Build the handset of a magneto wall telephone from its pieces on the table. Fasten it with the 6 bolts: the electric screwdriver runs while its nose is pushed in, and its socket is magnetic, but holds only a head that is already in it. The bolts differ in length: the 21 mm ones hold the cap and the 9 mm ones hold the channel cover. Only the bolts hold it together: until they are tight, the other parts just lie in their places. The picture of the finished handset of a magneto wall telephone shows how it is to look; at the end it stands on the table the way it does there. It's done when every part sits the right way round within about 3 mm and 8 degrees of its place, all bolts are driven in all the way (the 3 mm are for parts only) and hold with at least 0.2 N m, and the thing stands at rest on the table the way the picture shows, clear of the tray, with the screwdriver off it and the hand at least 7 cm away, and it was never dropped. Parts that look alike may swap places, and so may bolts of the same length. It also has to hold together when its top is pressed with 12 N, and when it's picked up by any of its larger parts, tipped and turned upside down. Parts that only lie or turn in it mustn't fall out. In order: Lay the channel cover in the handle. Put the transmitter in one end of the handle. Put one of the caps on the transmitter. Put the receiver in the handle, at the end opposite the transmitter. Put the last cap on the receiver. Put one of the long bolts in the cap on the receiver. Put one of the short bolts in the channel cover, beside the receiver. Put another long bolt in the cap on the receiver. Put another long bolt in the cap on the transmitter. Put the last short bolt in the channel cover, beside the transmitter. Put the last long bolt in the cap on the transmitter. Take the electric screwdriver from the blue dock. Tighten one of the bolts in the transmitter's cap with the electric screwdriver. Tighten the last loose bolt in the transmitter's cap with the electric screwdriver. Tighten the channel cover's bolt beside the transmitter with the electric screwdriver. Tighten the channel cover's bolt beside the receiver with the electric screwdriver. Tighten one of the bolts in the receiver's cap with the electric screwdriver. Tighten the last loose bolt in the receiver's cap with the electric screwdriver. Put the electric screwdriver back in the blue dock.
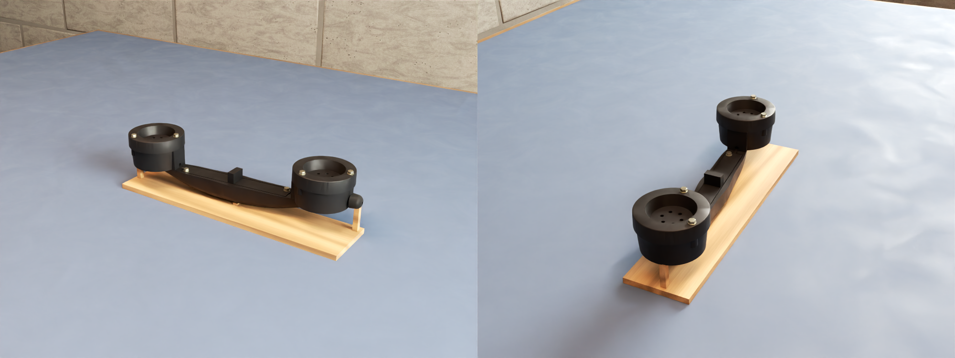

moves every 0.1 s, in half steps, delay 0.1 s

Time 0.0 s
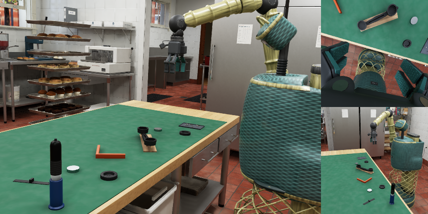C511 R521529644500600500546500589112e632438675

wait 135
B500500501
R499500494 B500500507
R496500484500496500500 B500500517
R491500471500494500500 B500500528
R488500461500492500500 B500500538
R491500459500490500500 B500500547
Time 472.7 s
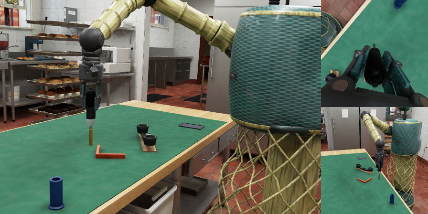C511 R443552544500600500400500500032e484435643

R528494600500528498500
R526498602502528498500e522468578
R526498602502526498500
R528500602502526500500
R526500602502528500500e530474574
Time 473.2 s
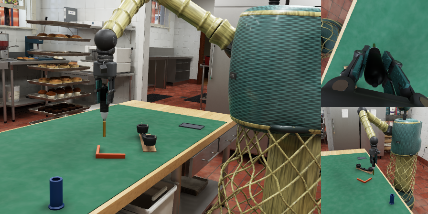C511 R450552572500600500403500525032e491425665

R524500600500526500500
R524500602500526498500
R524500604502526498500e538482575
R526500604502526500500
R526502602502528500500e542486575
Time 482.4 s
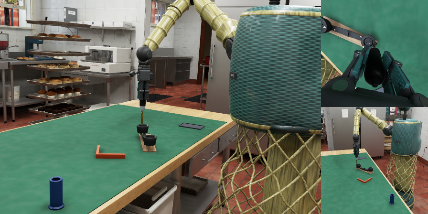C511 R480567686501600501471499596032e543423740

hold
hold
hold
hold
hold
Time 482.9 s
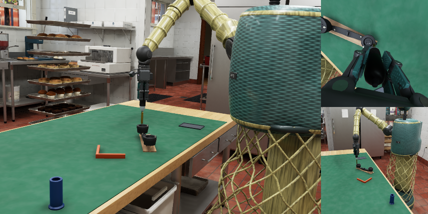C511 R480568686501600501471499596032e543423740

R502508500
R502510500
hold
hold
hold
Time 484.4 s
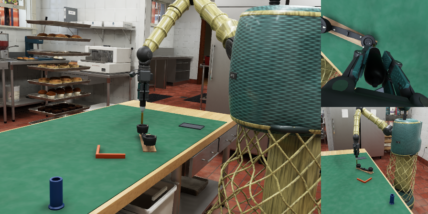C511 R480568686500600501471499596032e543423739

hold
R500510500
hold
hold
hold
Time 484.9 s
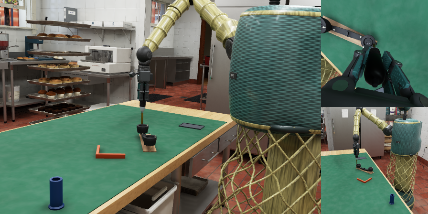C511 R480568686500600502471499596032e542423739

hold
hold
hold
hold
R502510500
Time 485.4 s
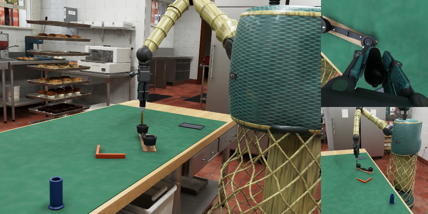C511 R480569686500600501471499596032e542424739

hold
hold
hold
hold
hold
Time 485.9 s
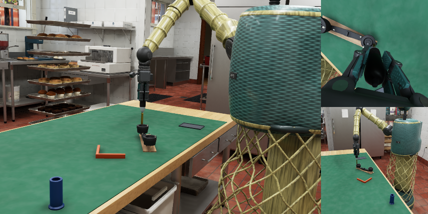C511 R481569686500600501470499595032e542423739

hold
hold
hold
hold
hold
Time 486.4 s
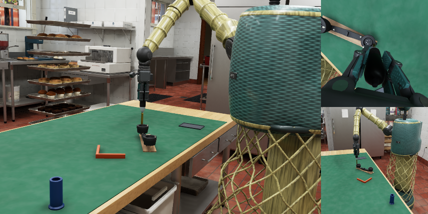C511 R480569686500600501471499596032e542423739

hold
hold
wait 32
R500508498
R500508496502500500500
R500506494504500500500
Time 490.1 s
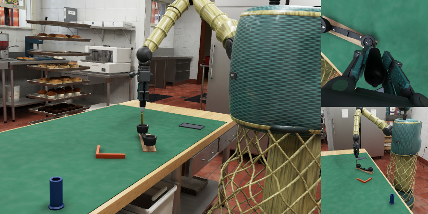C511 R480569685500600502471498596032e541423738

R499504492506500500500e483496485
R499502488508500499500
R499500488508502501500
R499500484510502501500
R498500480514500501500
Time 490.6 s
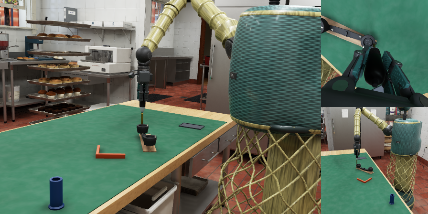C511 R480568682501599510472490595032e535419731

R498502474518500501500
R497506466526500500500e428474401
R499510460530500500500
R499510458530500500500
R499508462528500500500
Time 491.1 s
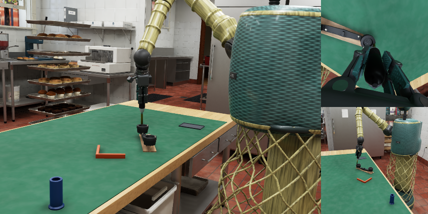C511 R480570673501594534472468590032e516412702

R502500470520498500500
R502490480510498499500
R503478492500500500500e512492505
R504472504490502501500
R509472513478502500500
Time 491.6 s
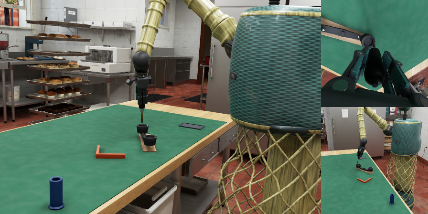C511 R480567669501592540471462588032e514409695

R514474519472500500500
R520480521468500503500
R524484520468500501500e588528627
R522488518470498500500
R517492517474500500500
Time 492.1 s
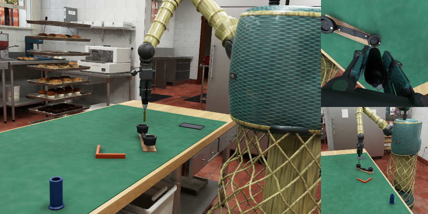C511 R485562674500599511471490595032e537414728

R513494509482500499500
R506494504490498501500
R502496500496500500500
hold
R502498498
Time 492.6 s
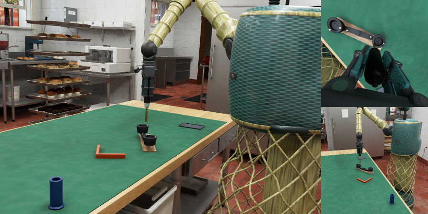C511 R487561676500600501471499596032e545418737

hold
hold
hold
hold
hold
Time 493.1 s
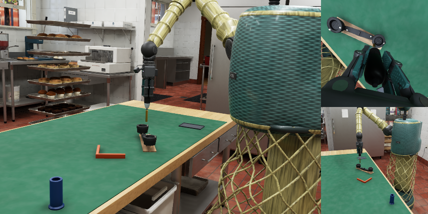C511 R487561676500600501471499596032e545418737

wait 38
R502498500
R504502502
R504504504500500498500
R504504504e501510510
R504504504500500498500
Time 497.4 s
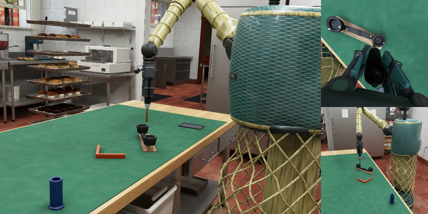C511 R488562676501600501471499596032e545420738

R504506504
R504506504
R502508502
R502508500
R500506498
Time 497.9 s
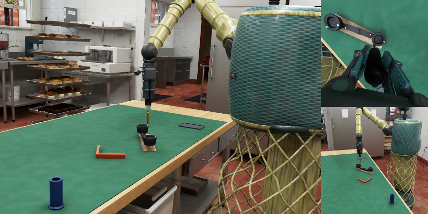C511 R488565678502600501471500596032e544421738

R500504498
R500508500
R502510500
R502510500
R502512502
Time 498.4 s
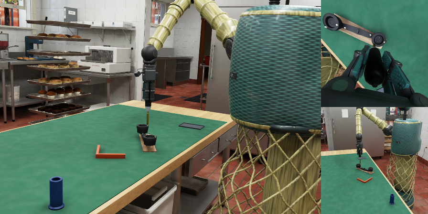C511 R488566677502600501471500596032e543421738

R500512502
R500514500
hold
R502514500
R500498502
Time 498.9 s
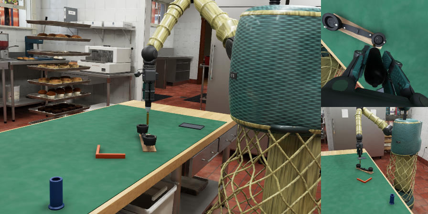C511 R488566677502600501471500596032e543421738

hold
hold
hold
hold
hold
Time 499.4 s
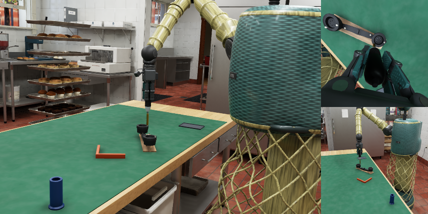C511 R488566677501600501471500596032e543420737

hold
R502500500
R502498500
R504498498
hold
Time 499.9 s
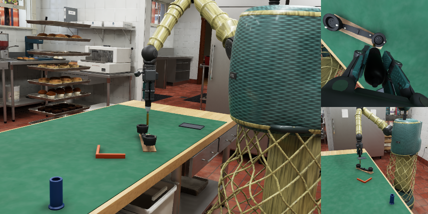C511 R488566678501600500471500596032e543420738

R504498498
R504498498
R504500498
R504504498
R504508498
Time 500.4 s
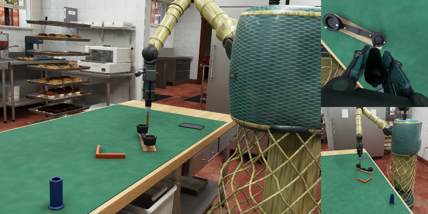C511 R489566677501600501471499596032e543420737

R504510498
R504510498
R504510500
R504510500
hold
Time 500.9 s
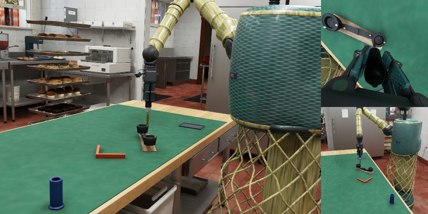C511 R489567677500600501471499596032e542420736

R502510500
hold
hold
hold
R504510498
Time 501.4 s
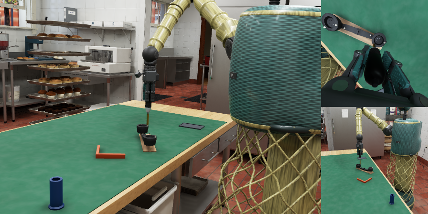C511 R489567677500600501471499596032e542420736

hold
hold
hold
hold
hold
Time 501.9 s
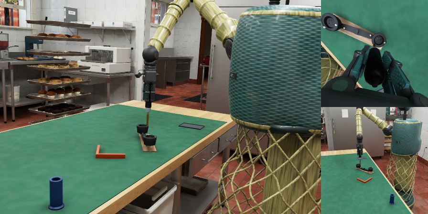C511 R489568677500600502471499596032e542420736

hold
R502508498
hold
R502510500
R504510500498500496500
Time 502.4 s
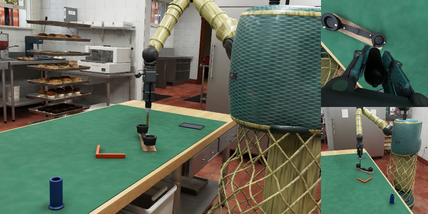C511 R489568677500600502471498596032e541420736

hold
hold
hold
hold
R502510500
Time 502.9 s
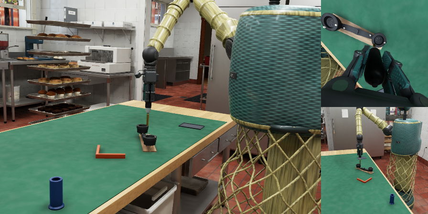C511 R489568677500600502471499596032e541420736

hold
hold
R504510500
hold
hold
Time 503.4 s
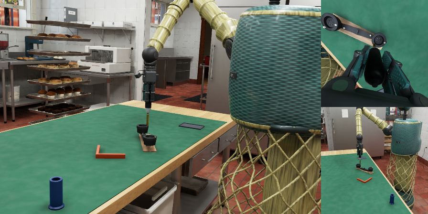C511 R489568677500600501471499596032e541420736

hold
hold
R504510498
Re493516511
hold
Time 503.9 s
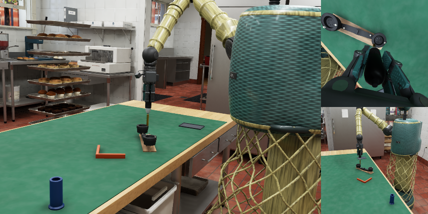C511 R489568677500600502471499596032e541420736

R502510500
hold
hold
hold
hold
